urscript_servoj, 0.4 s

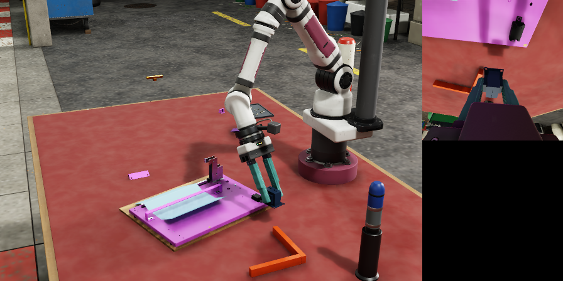R joints -14 32 124 40 47 27, 276 194 835, -17 48 -86, -94 -34 -1, 32. Camera 795 1218 1456, -31 -87 -38, -94 34 -2
servoj([-0.2390, 0.5609, 2.1617, 0.6904, 0.8172, 0.4653])
rq_move(154)

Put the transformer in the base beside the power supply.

servoj([0.0217, 0.5646, 2.1297, 0.4709, 0.9239, 0.3751])
rq_move(253)
